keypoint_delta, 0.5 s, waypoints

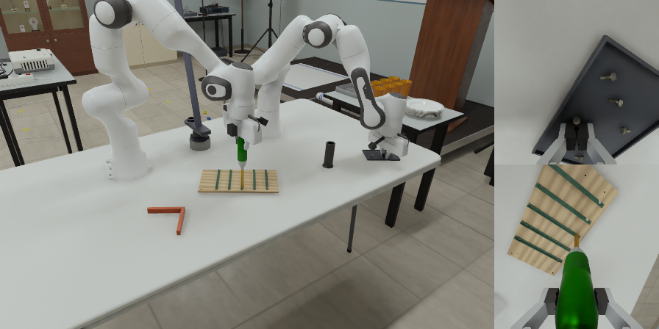R -18 580 1179, -1 100 -1, 56 -1 -83, 36. L 627 770 1452, 0 100 0, -48 0 88, 2. Camera 786, 0 49 87, 100 0 0

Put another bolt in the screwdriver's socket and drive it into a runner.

R501503500517499471477500530 L500500500498499504502499496
